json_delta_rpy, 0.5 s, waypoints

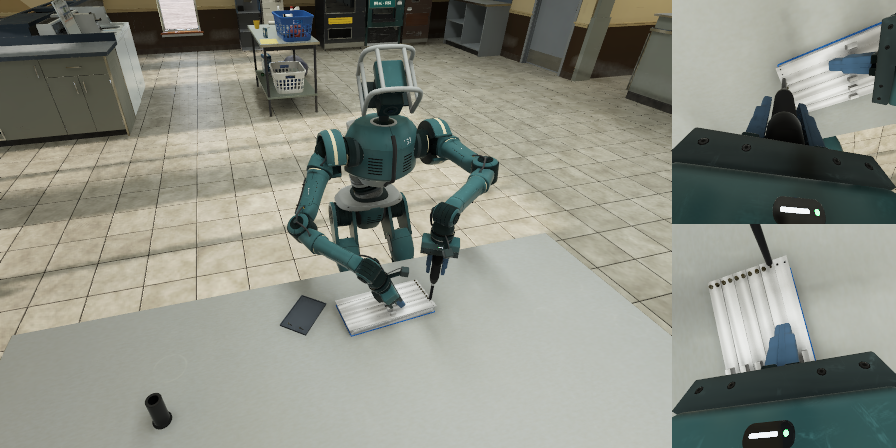R 544 -115 50, 0 58 -81, 100 0 0, 0. L 540 -5 165, 0 0 -100, -50 -87 0, 35. Base. Camera 1366 -572 999, -79 23 -57, 28 96 0

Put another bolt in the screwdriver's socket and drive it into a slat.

{"right": {"position": {"x": -0.1, "y": 0.0, "z": 0.1}}, "left": {"position": {"x": 0.0, "y": 0.0, "z": -4.8}, "grip": 0.00}, "base": {"forward": -0.1, "left": -0.2, "turn_left": 0.0}}
